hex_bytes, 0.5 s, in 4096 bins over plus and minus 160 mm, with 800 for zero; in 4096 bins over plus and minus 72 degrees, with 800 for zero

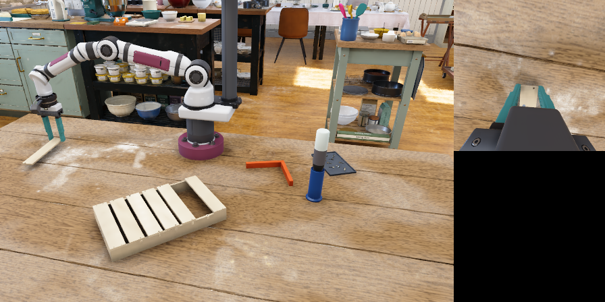R -654 584 1203, 0 100 1, 99 1 -15, 37. Camera 1376, 0 47 88, 100 0 0

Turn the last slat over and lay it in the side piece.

797A7C39B8EEA7174E970
